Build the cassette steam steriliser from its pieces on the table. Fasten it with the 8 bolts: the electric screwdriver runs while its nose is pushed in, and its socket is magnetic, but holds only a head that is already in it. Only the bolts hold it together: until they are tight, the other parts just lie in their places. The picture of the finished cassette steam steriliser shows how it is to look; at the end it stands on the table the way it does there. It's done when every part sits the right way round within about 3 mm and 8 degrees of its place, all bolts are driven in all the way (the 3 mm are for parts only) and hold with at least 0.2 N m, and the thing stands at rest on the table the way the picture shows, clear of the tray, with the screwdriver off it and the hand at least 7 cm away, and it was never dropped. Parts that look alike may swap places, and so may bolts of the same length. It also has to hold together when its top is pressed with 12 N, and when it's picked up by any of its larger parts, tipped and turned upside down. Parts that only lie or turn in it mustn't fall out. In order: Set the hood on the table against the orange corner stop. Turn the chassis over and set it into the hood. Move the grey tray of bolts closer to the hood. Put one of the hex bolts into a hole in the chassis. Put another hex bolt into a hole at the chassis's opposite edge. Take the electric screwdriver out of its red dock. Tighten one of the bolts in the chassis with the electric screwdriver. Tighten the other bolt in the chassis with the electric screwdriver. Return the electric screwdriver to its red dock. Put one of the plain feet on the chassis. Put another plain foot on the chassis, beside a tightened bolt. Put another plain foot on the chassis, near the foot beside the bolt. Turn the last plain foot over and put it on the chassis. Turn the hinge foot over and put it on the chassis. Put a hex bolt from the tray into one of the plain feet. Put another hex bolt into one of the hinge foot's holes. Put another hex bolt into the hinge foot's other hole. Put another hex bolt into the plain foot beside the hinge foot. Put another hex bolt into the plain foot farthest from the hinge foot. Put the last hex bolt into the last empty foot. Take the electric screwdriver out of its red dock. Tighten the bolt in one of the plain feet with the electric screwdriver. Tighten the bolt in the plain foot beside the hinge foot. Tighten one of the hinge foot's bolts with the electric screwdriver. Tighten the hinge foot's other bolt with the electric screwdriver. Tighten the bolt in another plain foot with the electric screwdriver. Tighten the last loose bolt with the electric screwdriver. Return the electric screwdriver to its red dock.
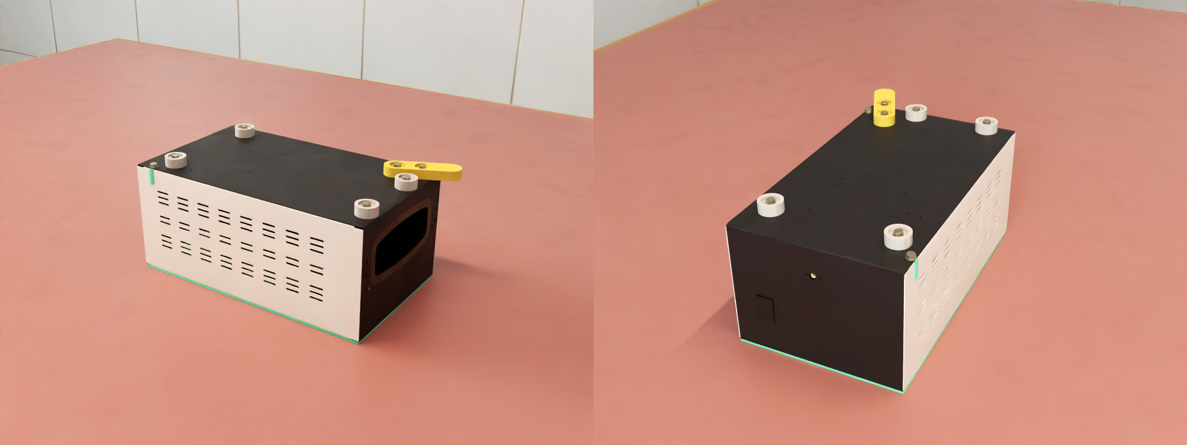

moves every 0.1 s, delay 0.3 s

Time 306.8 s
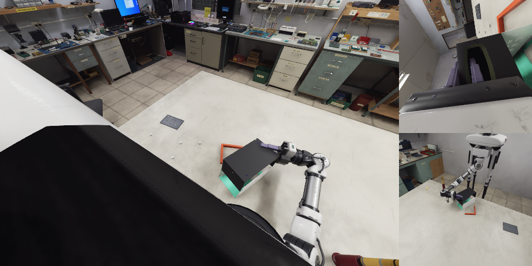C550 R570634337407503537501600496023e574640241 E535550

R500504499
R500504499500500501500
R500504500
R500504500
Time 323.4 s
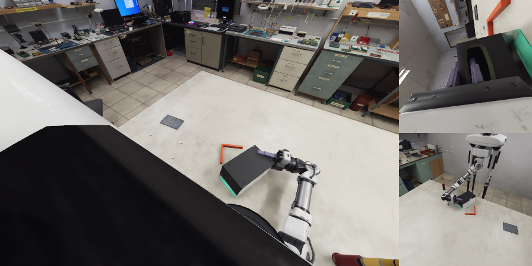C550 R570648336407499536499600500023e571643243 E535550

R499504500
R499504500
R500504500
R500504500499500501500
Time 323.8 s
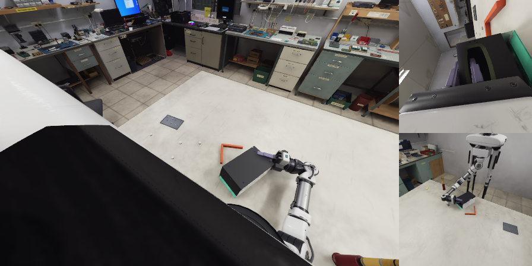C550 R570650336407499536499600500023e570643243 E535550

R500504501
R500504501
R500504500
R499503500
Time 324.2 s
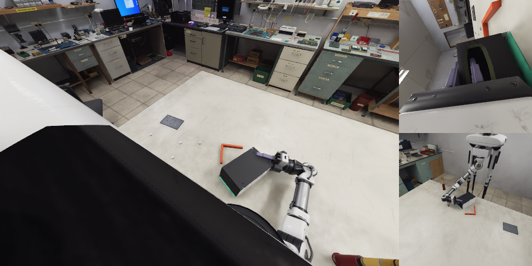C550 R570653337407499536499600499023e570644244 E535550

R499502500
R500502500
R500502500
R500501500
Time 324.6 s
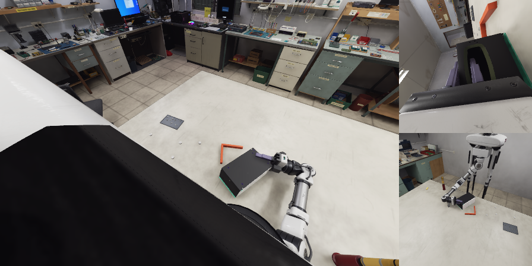C550 R570655337407499536499600499023e570644245 E535550

R500501500
R500501500
R500502500
R500502500
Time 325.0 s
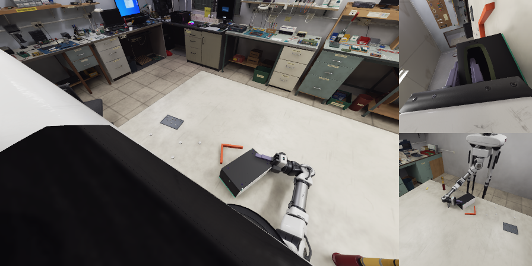C550 R570656337407499536499600499023e570644245 E535550

R500499500
hold
hold
hold
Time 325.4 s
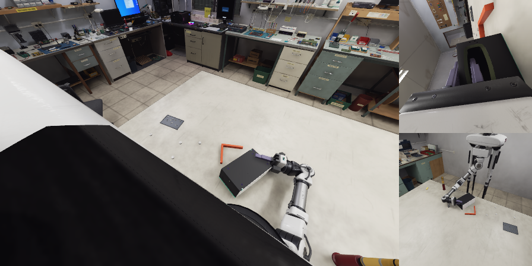C550 R570656337407499536499600499023e570644245 E535550

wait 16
R499500500
hold
R499501499
R498501499
hold
R498500499
hold
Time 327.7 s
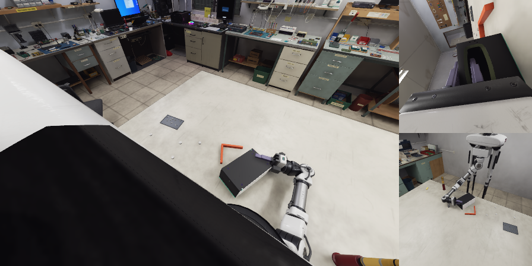C550 R570656337407499536499600499023e570644245 E535550

hold
R498500499
hold
hold
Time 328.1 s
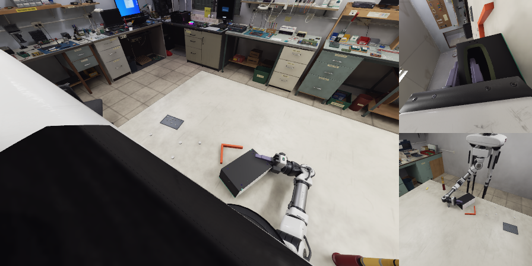C550 R570656336407500536499600500023e570644244 E535550

R499500499499500502500
hold
R499500498
hold
R499500499499501502500
hold
R499500499499500502500
hold
R500500500
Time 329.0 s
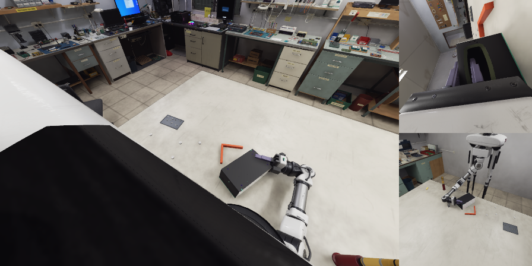C550 R570656336407500537499600500023e569644244 E535550

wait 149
R500499500
hold
R499498500
hold
R500498500
R501498501
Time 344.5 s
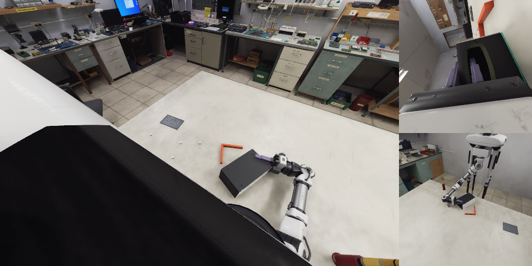C550 R570656336407499537499600499023e569644244 E535550

hold
R501499500
hold
R500500500
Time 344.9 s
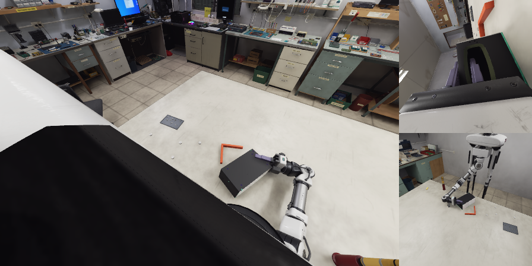C550 R570656336407499536499600499023e569644244 E535550

hold
hold
R500501500
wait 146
R500500500
hold
R500499500
hold
R500498500
hold
hold
hold
R500499500
R500500500
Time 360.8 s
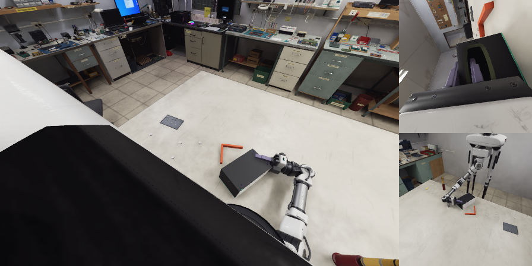C550 R570656336407499537499600499023e569644244 E535550

hold
R500500500
R500501500
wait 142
R500500500
hold
R500499500
hold
R500498500
hold
hold
hold
R500499500
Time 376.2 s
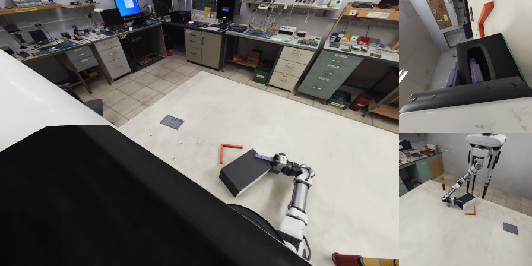C550 R570656336407499537499600499023e569644244 E535550

hold
R500500500
hold
R500501500
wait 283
R500502500500500500515
hold
hold
hold
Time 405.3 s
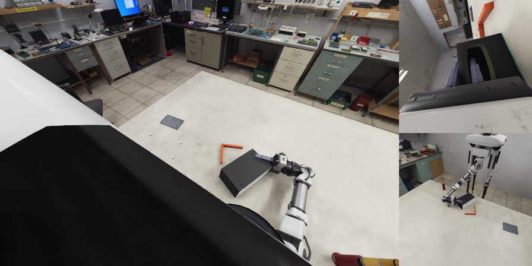C550 R570656336407500536500600500023e570644244 E535550

hold
hold
hold
hold
hold
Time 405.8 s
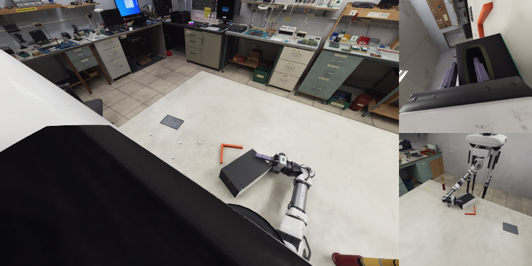C550 R570657336407499537499600500038e569644244 E535550

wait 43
R501499500
R504499498
R508500496
R514500495
R518500493
R522499491
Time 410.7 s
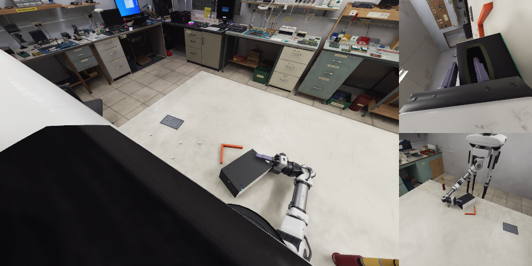C550 R572656335407499537499600500038e570644244 E535550

R524496490
R525490491
R524482491
R523472491e516482497
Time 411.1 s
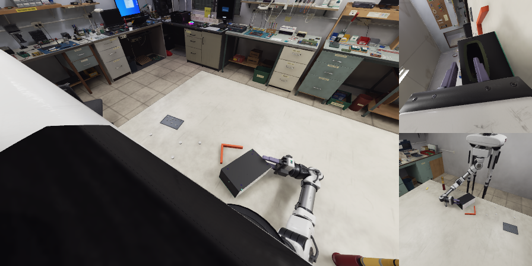C550 R581656332407499537499600500038e574639246 E535550

R523464491e519477493
R522460491
R522457491
R521456492
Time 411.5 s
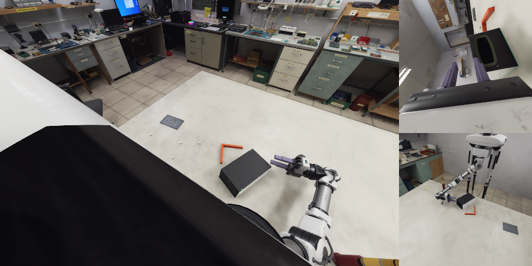C550 R591644328407499537499600499038e581631245 E535550

R518457493
R509460496
R497467501
R483477507
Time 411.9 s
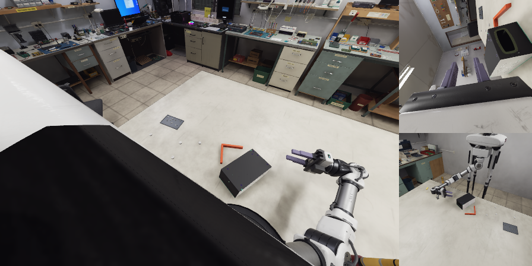C550 R600626325407500537499600499038e587623243 E535550

R474488510
R469497512
R472503511
R479504508
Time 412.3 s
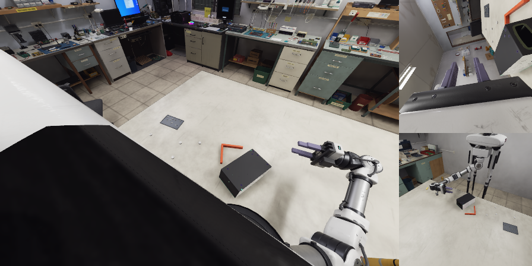C550 R594615327407500537499600499038e587623240 E535550

R488502505
R495501502
hold
hold
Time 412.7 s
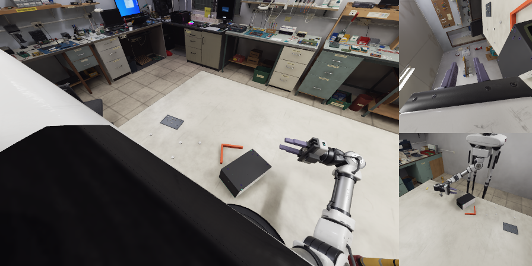C550 R585616331407499537499600500038e584628239 E535550

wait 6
B500504500
B500512500
B500521500
B500528500
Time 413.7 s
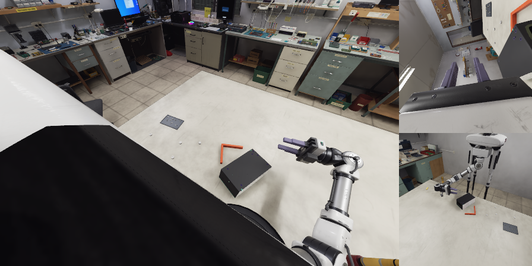C550 R584617331407499537499600500038e583628239 E535550

B500533500
B500536500
B500536500
B500534500
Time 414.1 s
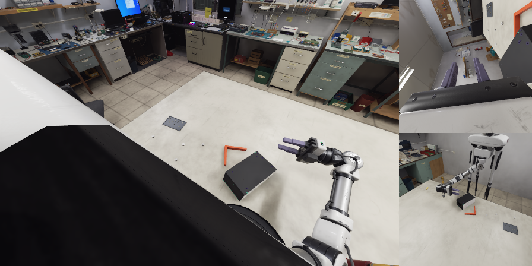C550 R585617331407499537499600500038e582628240 E535550

B500530500
B500524500
B500515500
B500506500
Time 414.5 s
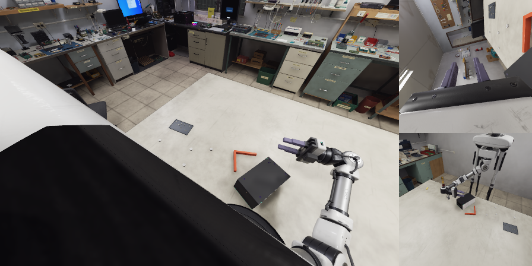C550 R585616331407499537499600500038e582628240 E535550

hold
hold
hold
hold
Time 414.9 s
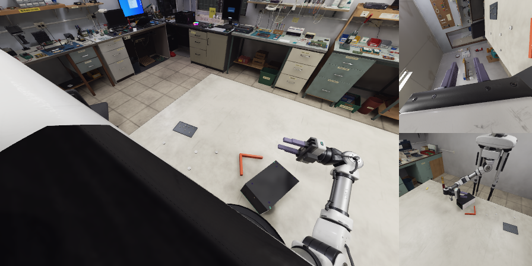C550 R585616331407499537499600500038e584628239 E535550

hold
hold
hold
hold
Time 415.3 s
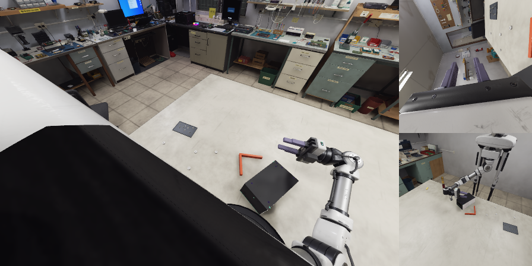C550 R585617331407499537499600500038e583628239 E535550

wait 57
R497500502500499499500
R492501505501498497500
R482502510503495494540
R471504515504493490540
R461505521505490486540
R456505525506488484540
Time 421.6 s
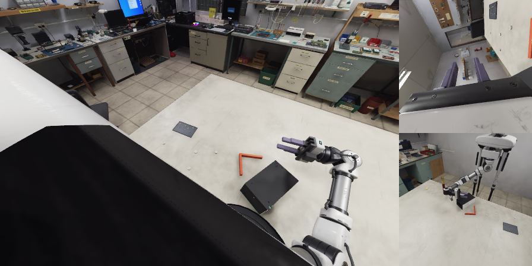C550 R582617332406502535502600501038e584628241 E535550

R454505527507488483540
R453507527507488482540
R453507527507488482540
R453508527507488483500
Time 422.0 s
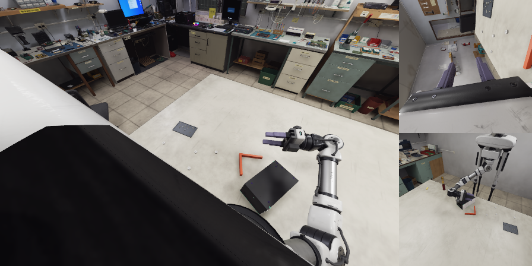C550 R565619341404519520522597511063e585625250 E535550

R454508527507488483500
R455509527507488482500
R455510528507487482500
R456511529507487483500
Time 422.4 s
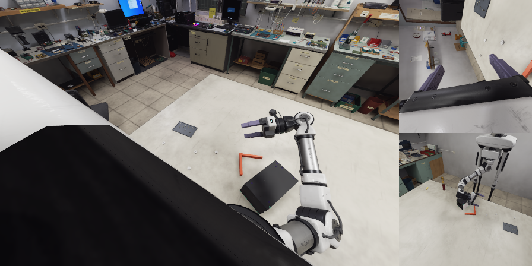C550 R545622353410543506543586527110e586619265 E535550

R456512529507488483500
R456513528507488482500
R456514528507488482500
R457516529507488483500
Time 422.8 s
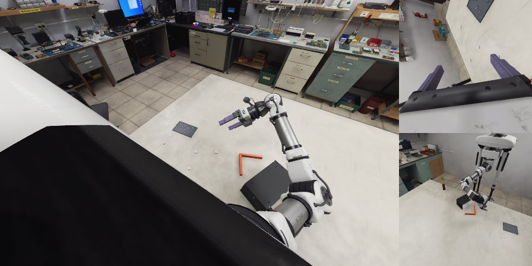C550 R525627365424565495556569545110e582609284 E535550

R458518529507488483500
R459519529507488482500
R460521529507488482500
R461524528507488483500
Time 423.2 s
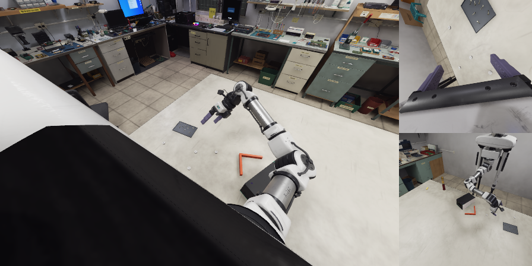C550 R506633377445583490561548562110e571599303 E535550

R463528528507488483500
R464530527508488482500
R468532524508489483500
R474532520507490485500
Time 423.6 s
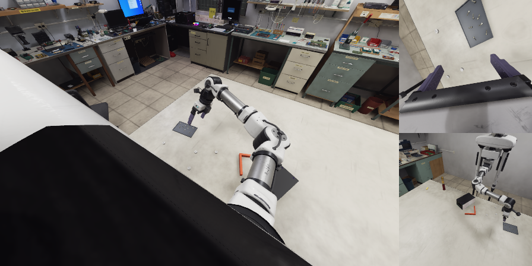C550 R489643390470595491558526577110e551592320 E535550

R482528516505492488500
R489520510503494492500
R494511506502497496500
R498505502
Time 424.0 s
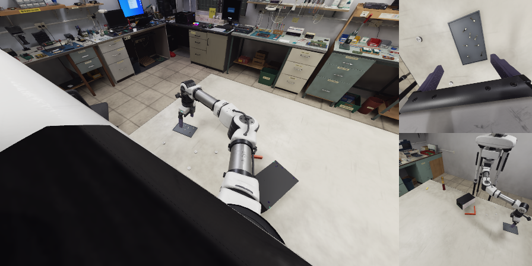C550 R476656399494600498547505588110e530591328 E535550

hold
hold
hold
hold
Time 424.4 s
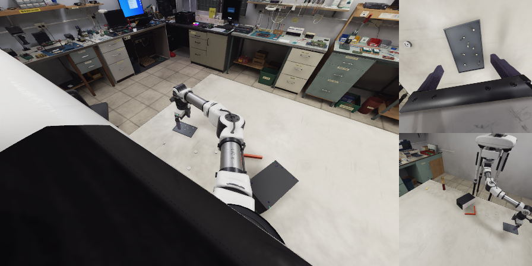C550 R473660401500600500544500590110e527591329 E535550

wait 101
R500501500
R500503501
R500508502
R499514503
R499519504500500499500
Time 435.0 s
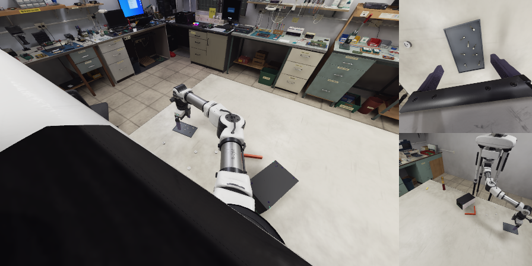C550 R474660401500600500544500590110e527592329 E535550

R500522504
R500524502
R501523501
R501519501
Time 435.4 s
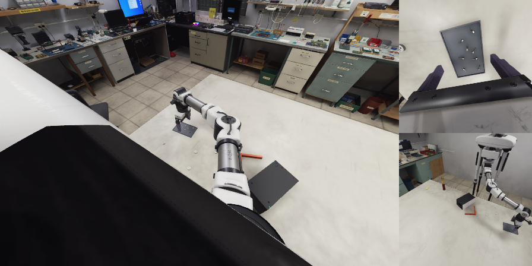C550 R473668403500600500544500590110e523595329 E535550

R500513500
R500508500
hold
hold
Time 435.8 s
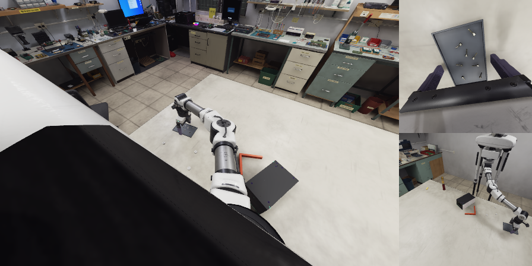C550 R473676403500600500544500590110e520599328 E535550

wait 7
R500500500500500500460
R500500500500500500460
R500500500500500500460
hold
hold
hold
hold
R500500500500500500460
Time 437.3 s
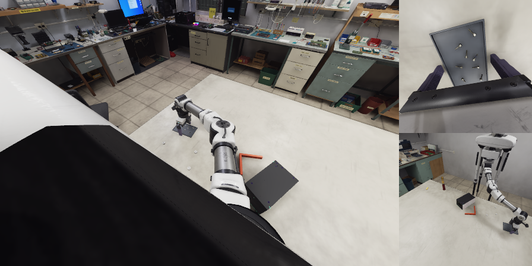C550 R474677403500600500544500590110e520599328 E535550

R500500500500500500490
R500500500500500500490
R500500500500500500490
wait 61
R500498500
R500495500
R500490500
R500484501
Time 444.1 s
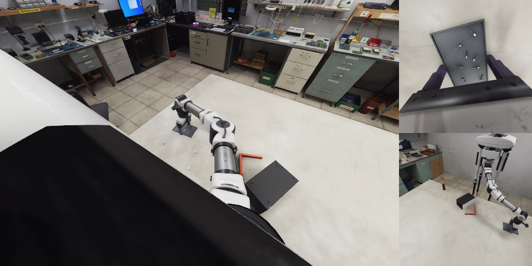C550 R473677403500600500544500590096e520599328 E535550

R500479501
R499482501
R499487500
R500492500
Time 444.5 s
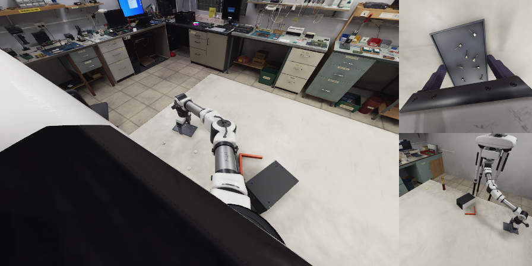C550 R474674403501600500544500590096e521597328 E535550

hold
hold
hold
hold
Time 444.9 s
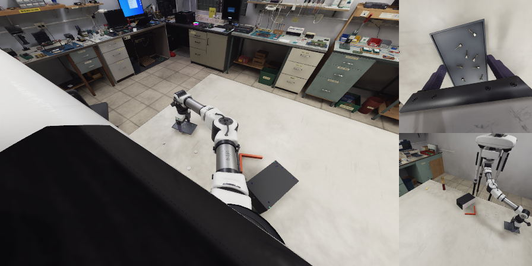C550 R473670403500600500544500590096e522595328 E535550

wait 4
B500499500
B500494500
R500496499 B500486500
B500477500
B500470500
B500465500
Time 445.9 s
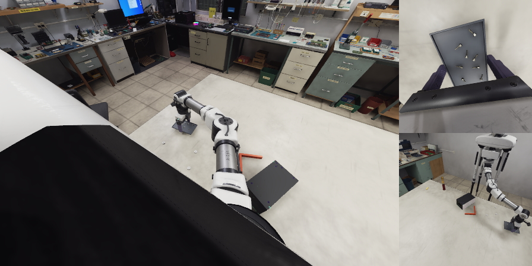C550 R474670403501600500544500590096e523595327 E535550

B500463500
B500463500
B500466500
B500471500
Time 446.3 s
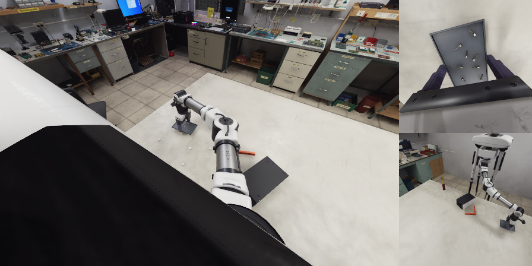C550 R474670403501600500544500590096e524595327 E535550

B500478500
B500486501
B500494501
hold
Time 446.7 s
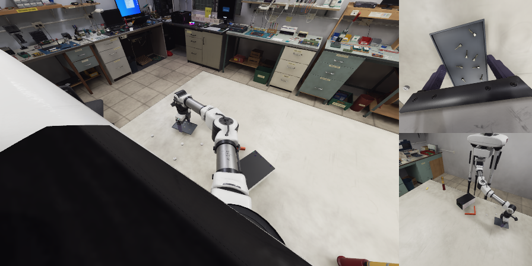C550 R473670403500600500544500590096e523595328 E535550

hold
hold
hold
hold
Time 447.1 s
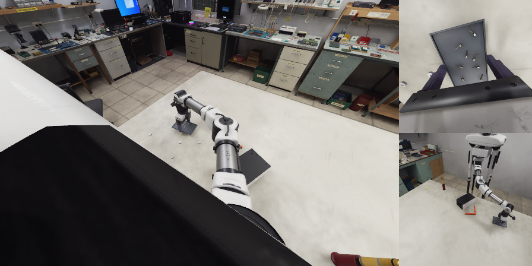C550 R473670403500600500544500590096e522595328 E535550

hold
hold
hold
hold
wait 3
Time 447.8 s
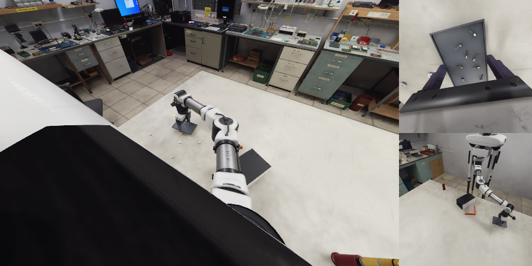C550 R473670403500600500544500590096e522595328 E535550

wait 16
R501495497500498500500
R501494493500495500500
R503492488500491500500
R504490482500486500500
R505490478500483500500
R506491474500481500500
R507492472500479500500
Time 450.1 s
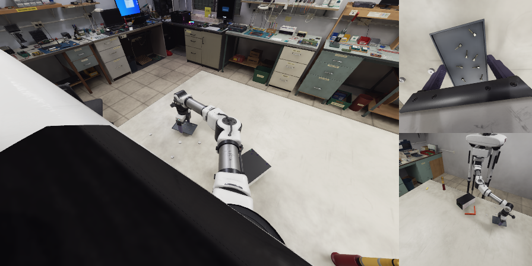C550 R474668399501600500535500594096e529595327 E535550

R507492472499479500500
R506493472499480500500
R505495471500480500500
R506496471500479500500
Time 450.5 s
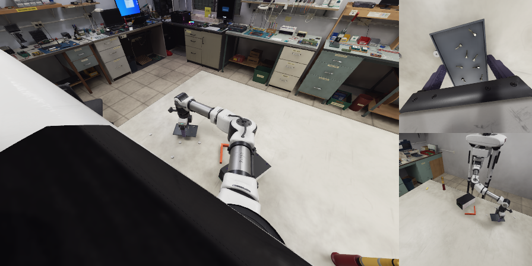C550 R477666388501600501505499600096e541593324 E535550

R506496471499479500500
R506497472499480500500
R506498472500480500500
R507498472500480500500
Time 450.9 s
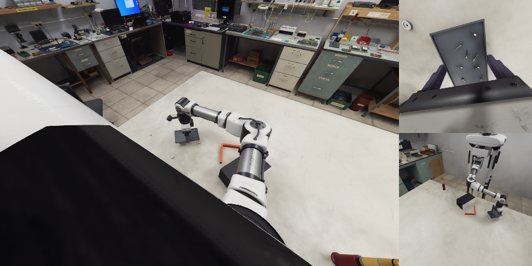C550 R480665376501600501474499597096e551592320 E535550

R506498472499479500500
R506499472499479500500
R506501472500480500500e516502488
R507502472500480500500
